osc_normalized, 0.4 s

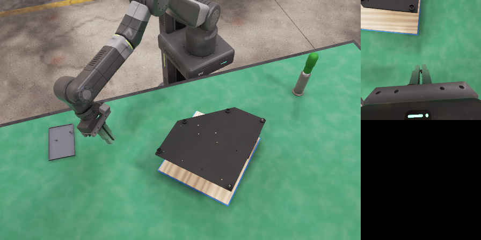R 376 -590 130, 39 23 -89, 62 -78 7, 6. Camera 996 -699 1057, -49 31 -81, 53 85 0

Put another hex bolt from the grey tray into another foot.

[0.363, 0.368, 0.204, 0.303, -0.282, -0.084, 0.94]
